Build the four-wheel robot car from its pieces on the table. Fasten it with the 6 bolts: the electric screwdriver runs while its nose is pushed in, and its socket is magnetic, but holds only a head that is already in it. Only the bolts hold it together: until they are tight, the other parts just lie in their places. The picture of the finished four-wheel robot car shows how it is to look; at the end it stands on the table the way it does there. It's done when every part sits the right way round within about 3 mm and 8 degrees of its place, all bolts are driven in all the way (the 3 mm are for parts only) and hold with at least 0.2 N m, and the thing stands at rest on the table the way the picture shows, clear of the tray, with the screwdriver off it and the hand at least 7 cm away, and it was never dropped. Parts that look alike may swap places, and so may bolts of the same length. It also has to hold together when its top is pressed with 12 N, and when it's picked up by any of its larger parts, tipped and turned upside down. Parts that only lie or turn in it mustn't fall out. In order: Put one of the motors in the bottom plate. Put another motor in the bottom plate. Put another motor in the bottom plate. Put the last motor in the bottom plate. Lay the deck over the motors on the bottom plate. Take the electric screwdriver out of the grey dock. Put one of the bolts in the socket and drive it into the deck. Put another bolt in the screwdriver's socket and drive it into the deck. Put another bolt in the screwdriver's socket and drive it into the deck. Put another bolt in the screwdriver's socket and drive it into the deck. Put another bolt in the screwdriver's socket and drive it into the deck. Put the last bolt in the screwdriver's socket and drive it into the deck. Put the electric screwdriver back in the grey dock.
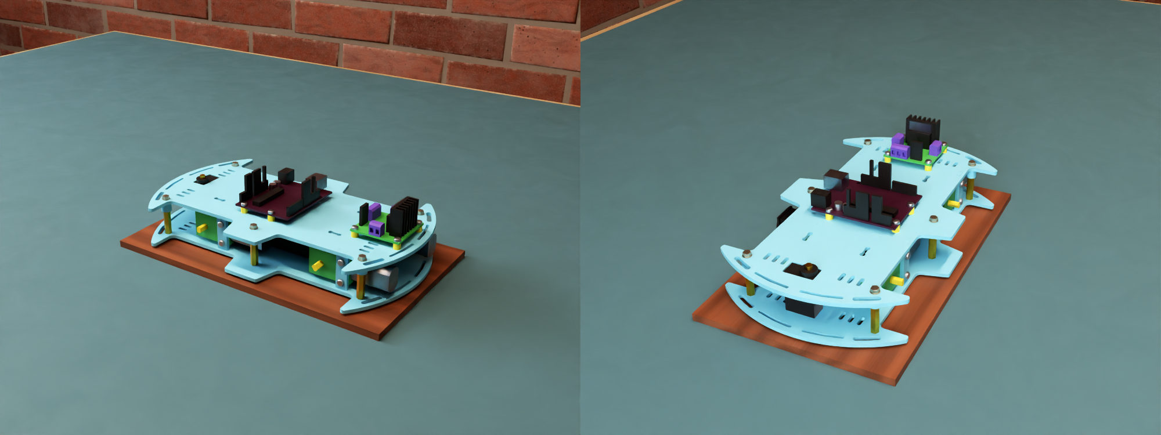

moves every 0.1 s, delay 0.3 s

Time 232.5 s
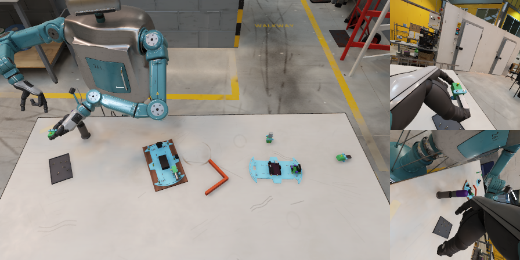C550 R309731476488585449599516505058t515497624i515596626m506543574e262696559 L346728441416553488494513599044t516492624i515413625m506455563e456721466

L526507499487513497500
L526507499487514497500
L525507499487514497500e537486502
L524507498487513497500
L524508498487513497500
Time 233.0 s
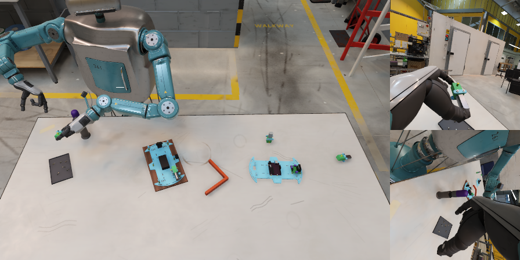C550 R309731476488585449599516505058t515497624i515596626m506543574e262696559 L354731441416554491507526596044t516493624i515413625m506455563e468719466

L525509498487514497500
L525508498487514497500
L524508498487513497500
L524508499487513497500
L524510500487514497500
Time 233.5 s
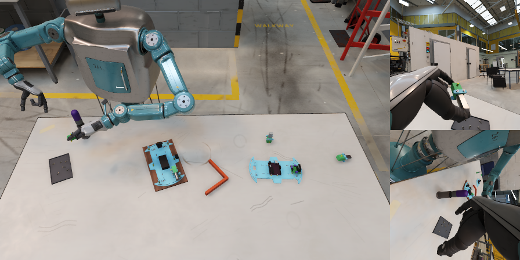C550 R309731476488585449599516505058t515497624i515596626m506543574e262696559 L368736441419559499534548581044t516493624i515413625m506455563e485714469

L524509500487514497500
L524509500487513497500
L524508499487513497500
L524507499487514497500
L524507499487514497500e506506512
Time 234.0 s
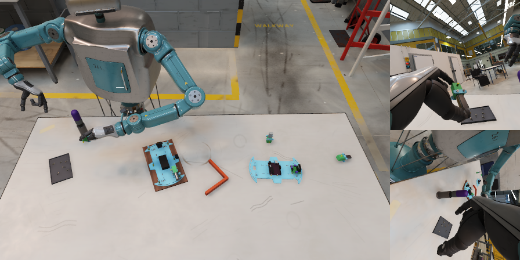C550 R309731476488585449599516505058t515497624i515596626m506543574e262696559 L381741441424564504555562556044t516493624i515413625m506455563e496714478

L525508499487513497500
L525508500487513497500
L525508499487514497500
L525508499487514497500
L525508499487513497500
